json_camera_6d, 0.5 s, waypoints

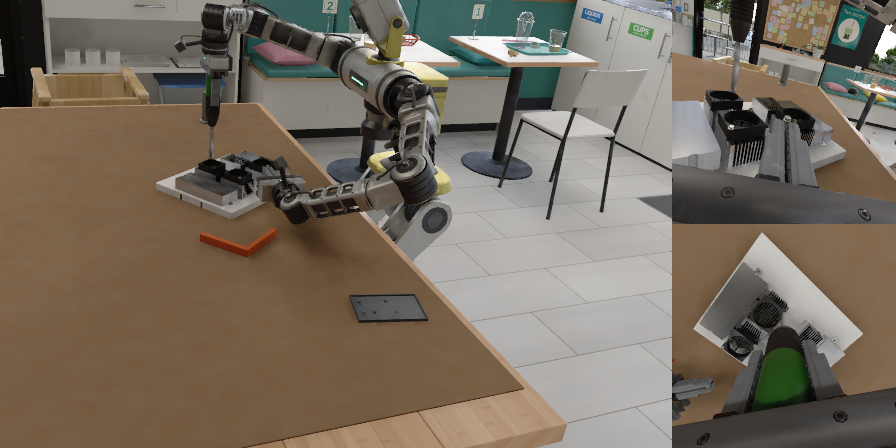R -321 -327 1884, -11 89 44, -38 -45 81, 37. L -172 -130 1832, -39 -45 81, 92 -9 39, 2. Base. Camera 818, 11 -89 -44
{"right": {"position": [-0.321, -0.327, 1.884], "rotation": [-0.916, 0.078, -0.393, -0.385, -0.446, 0.808], "gripper": 0.037}, "left": {"position": [-0.172, -0.130, 1.832], "rotation": [0.103, -0.890, -0.445, 0.916, -0.089, 0.392], "gripper": 0.002}, "base": [0.000, 0.000, 0.000]}

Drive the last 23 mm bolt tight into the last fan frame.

{"right": {"position": [-0.298, -0.335, 1.860], "rotation": [-0.916, 0.076, -0.394, -0.385, -0.446, 0.808], "gripper": 0.000}, "left": {"position": [-0.171, -0.131, 1.832], "rotation": [0.104, -0.890, -0.445, 0.916, -0.089, 0.392], "gripper": 0.005}, "base": [0.000, 0.000, 0.000]}
